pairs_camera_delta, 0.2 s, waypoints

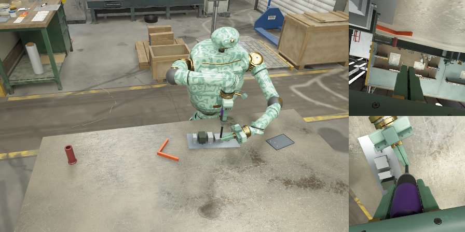R 258 -1 1381, -1 81 59, 3 59 -81, 37. L 268 128 1478, -96 29 -5, 22 58 -78, 2. Base. Camera 1090, 1 -80 -59

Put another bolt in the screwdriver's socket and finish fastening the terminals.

R: position x=+0 y=-1 z=+0 rotation rx=+0.0 ry=+0.0 rz=+0.0 grip=-16 | L: position x=+0 y=+0 z=+0 rotation rx=+0.0 ry=-0.1 rz=+0.1 grip=+14 | base forward=+0 left=+0 turn_left=+0.0
